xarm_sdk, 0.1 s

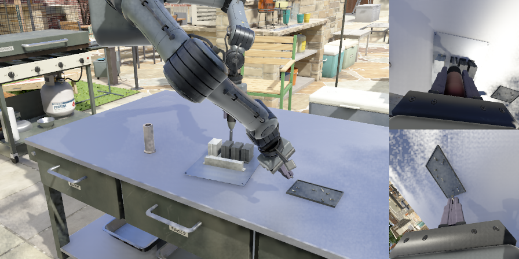R 460 -195 77, 45 37 -81, -72 -39 -58, 2. L 319 117 156, -2 -5 -100, 91 -42 0, 34. Base. Camera 212 -1180 601, -2 93 -36, 100 1 -3
right.set_servo_cartesian([460.1, -194.8, 76.5, -144.6, 5.3, -57.7])
right.set_gripper_position(15)
left.set_servo_cartesian([318.9, 117.1, 156.5, -179.8, 2.9, 65.2])
left.set_gripper_position(308)
base.move(0.0, 0.0, 0.0)

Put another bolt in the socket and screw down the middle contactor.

right.set_servo_cartesian([443.6, -195.1, 79.5, -137.8, -3.2, -46.9])
right.set_gripper_position(0)
left.set_servo_cartesian([318.9, 118.1, 154.3, -179.9, 2.7, 65.2])
left.set_gripper_position(92)
base.move(0.0, 0.1, 0.0)
